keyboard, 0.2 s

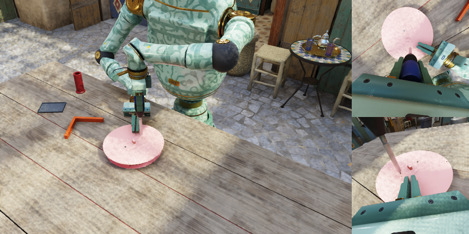R -153 786 969, 1 37 -93, -100 0 -1, 6. L -125 638 933, -1 100 -1, -15 0 99, 37. Base. Camera 836, 1 60 80, 100 -1 0

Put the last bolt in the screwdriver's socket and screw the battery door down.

R> z2 L> f5 s1 x37
